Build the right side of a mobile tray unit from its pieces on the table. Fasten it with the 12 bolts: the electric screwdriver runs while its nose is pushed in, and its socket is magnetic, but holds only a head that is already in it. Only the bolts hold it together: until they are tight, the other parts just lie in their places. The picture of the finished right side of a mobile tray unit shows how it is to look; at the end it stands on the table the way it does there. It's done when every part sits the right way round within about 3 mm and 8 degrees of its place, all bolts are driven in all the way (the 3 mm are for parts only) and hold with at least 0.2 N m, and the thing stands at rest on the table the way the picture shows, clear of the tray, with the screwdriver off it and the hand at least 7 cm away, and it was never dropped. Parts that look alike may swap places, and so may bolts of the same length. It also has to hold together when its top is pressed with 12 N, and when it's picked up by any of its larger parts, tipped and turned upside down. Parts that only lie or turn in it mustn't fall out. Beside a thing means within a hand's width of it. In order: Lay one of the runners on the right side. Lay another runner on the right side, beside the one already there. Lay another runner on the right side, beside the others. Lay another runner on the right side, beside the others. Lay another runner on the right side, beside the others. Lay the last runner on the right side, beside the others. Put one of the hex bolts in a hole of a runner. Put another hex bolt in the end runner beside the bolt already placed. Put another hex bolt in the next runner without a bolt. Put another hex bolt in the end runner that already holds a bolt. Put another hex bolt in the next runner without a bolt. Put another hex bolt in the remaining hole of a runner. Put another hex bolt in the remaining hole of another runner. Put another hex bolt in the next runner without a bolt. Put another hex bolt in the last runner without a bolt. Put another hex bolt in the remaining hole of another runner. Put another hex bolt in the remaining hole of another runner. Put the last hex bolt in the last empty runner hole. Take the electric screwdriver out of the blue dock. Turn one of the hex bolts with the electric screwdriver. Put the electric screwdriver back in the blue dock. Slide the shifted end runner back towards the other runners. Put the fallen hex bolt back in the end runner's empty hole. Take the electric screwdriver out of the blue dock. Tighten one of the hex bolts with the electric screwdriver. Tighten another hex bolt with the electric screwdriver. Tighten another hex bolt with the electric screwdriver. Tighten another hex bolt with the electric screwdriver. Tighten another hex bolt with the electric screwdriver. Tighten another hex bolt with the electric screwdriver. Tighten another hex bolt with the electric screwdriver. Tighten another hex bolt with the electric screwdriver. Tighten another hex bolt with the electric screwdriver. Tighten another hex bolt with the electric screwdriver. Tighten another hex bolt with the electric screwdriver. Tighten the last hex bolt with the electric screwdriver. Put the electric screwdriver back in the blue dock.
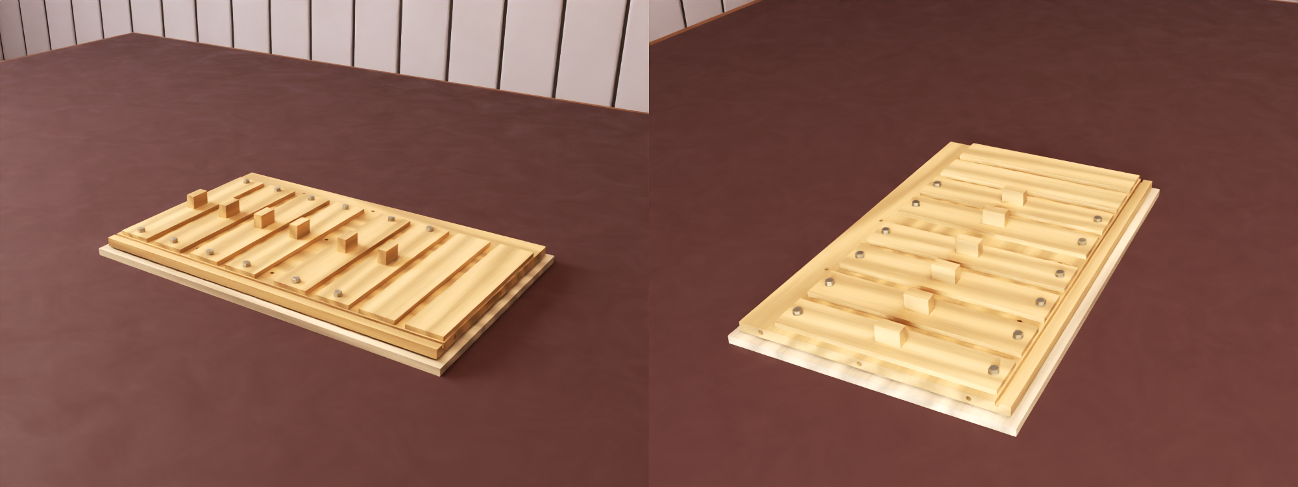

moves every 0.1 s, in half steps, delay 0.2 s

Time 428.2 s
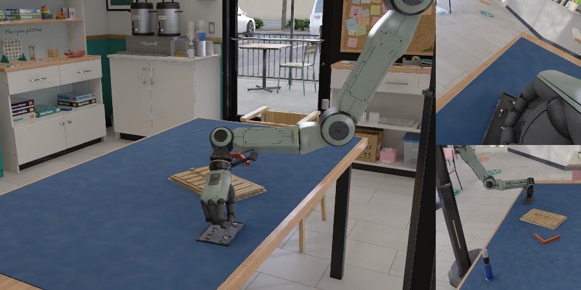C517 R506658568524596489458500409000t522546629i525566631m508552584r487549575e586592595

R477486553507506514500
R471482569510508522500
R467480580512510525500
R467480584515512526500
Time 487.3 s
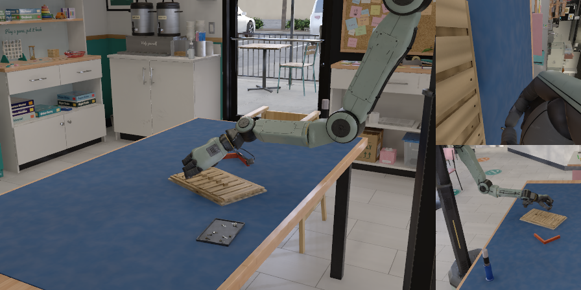C517 R474649654441566546438499422000t522546628i525566630m508553585r487549575e596594609

R493522523508506507500
R495520509504502505500
R498514501
R500508500
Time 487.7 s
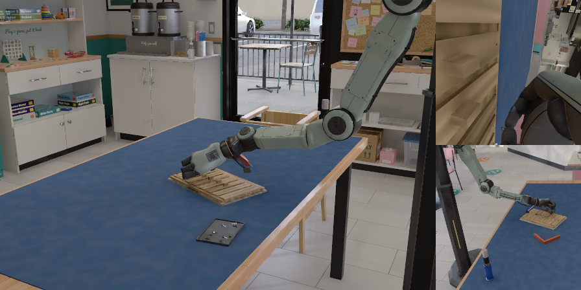C517 R472653662438556555434500425000t522546628i525566630m508553585r487549575e594592612

hold
hold
hold
hold
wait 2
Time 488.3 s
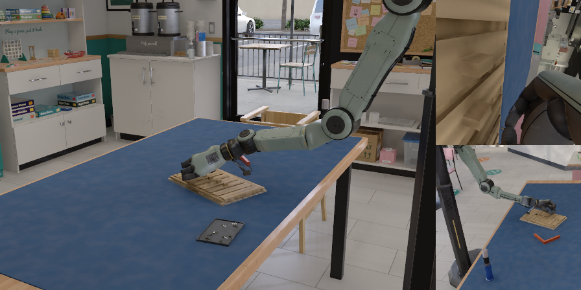C517 R472655662437555555434500425000t522546628i525566630m508553585r487549575e593592612

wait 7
R500502500
R501504497
R501504497
R501504497
hold
hold
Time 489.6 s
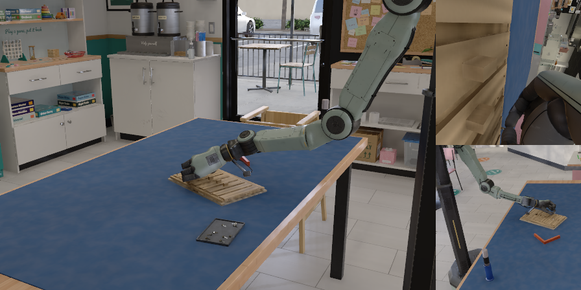C517 R472656662437555555434500425000t522546628i525566630m508553585r487549575e593592612

hold
hold
hold
hold
hold
hold
hold
R501500502
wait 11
R500502500
R500504500
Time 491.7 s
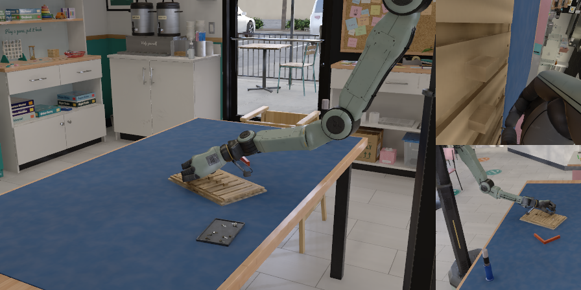C517 R472656662437555555434500425000t522546628i525566630m508553585r487549575e593592612

R500504500
R500504500
hold
hold
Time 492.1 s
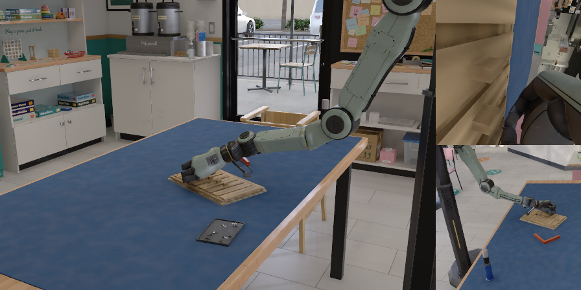C517 R472657662437555555434500425000t522546628i525566630m508553585r487549575e593592612

hold
hold
Rt500501500i500499500
Rt500501500i500499500
